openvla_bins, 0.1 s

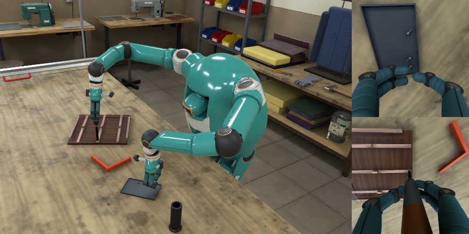R -386 -6 1544, -10 90 42, 12 43 -89, 19, tips 0 -18 143, 12 16 145, -12 20 146. L -87 270 1314, 2 80 60, 40 -55 73, 7, tips 0 13 129, 12 -11 131, -12 -11 131. Base. Camera 890, 5 -88 -47

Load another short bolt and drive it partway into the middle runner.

129 128 128 128 128 128 9 128 128 128 128 128 128 128 128 128 128 128 128 128 128 128 14 128 128 128 128 128 128 128 128 128 128 128 128
